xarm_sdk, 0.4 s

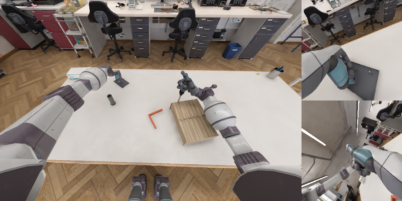R 550 -160 306, -60 74 29, 80 58 17, 0, tips 86 116 98, 31 48 92, 7 38 76. L 928 342 14, 0 -18 -98, -99 -10 2, 2, tips 24 -43 133, 27 -75 136, 8 -55 93. Base. Camera 123 2 762, 59 1 -81, 2 -100 0
right.set_servo_cartesian([550.5, -159.8, 305.8, 31.2, -70.4, -83.7])
right.set_gripper_position(0)
right.move_thumb(86.3, 116.2, 97.9)
right.move_index(31.0, 47.8, 92.4)
right.move_middle(7.2, 37.8, 75.7)
left.set_servo_cartesian([928.4, 342.2, 14.4, 179.0, -10.1, -84.0])
left.set_gripper_position(12)
left.move_thumb(24.2, -42.6, 133.4)
left.move_index(26.6, -74.6, 135.6)
left.move_middle(8.2, -54.7, 93.3)
base.move(0.0, 0.0, 0.0)

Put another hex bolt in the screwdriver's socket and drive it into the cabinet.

right.set_servo_cartesian([551.1, -159.9, 301.8, 28.9, -69.5, -81.6])
right.move_thumb(83.0, 118.4, 98.7)
right.move_index(31.8, 48.5, 88.0)
right.move_middle(7.7, 41.0, 72.5)
left.set_servo_cartesian([928.7, 342.1, 14.9, 179.1, -10.1, -84.0])
left.set_gripper_position(10)
left.move_thumb(24.2, -42.5, 133.5)
left.move_index(27.1, -74.3, 135.2)
left.move_middle(8.1, -54.8, 93.5)
